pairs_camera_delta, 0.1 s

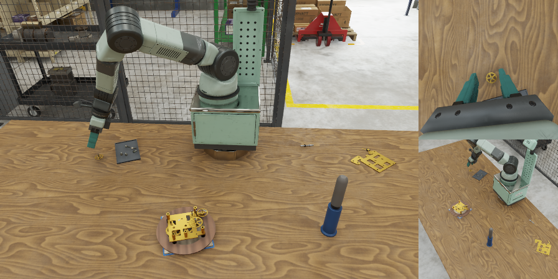R -464 7 1271, -38 82 43, -14 -50 85, 46. Camera 806, -3 -82 -57

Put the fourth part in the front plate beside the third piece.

position x=+1 y=+2 z=+2 rotation rx=+2.6 ry=-7.5 rz=-6.1
